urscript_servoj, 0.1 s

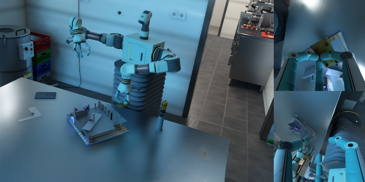R joints 90 72 -58 119 -99 112 20, 387 -279 335, 13 45 -88, -99 7 -10, 59, tips 0 -38 146, 32 19 146, -33 19 146. L joints 108 38 -116 113 -106 85 116, 453 176 152, 0 0 -100, 36 93 0, 6, tips 0 11 132, 9 -6 131, -9 -6 132. Torso joints 327. Base. Camera 1688 1050 1025, -75 -48 -46, -58 81 11
servoj([1.5756, 1.2497, -1.0117, 2.0724, -1.7336, 1.9577, 0.3548]) # right
rq_move(149) # right
set_thumb([0.000, -0.038, 0.146]) # right
set_index([0.032, 0.019, 0.146]) # right
set_middle([-0.033, 0.019, 0.146]) # right
servoj([1.8898, 0.6593, -2.0187, 1.9772, -1.8574, 1.4749, 2.0192]) # left
rq_move(245) # left
set_thumb([0.000, 0.011, 0.132]) # left
set_index([0.009, -0.006, 0.131]) # left
set_middle([-0.009, -0.006, 0.132]) # left
set_torso([0.327])
set_base([0.000, 0.000, 0.0000])

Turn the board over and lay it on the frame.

rq_move(148) # right
set_index([0.033, 0.019, 0.146]) # right
rq_move(255) # left
set_thumb([0.000, 0.007, 0.128]) # left
set_index([0.002, -0.004, 0.127]) # left
set_middle([-0.003, -0.003, 0.128]) # left
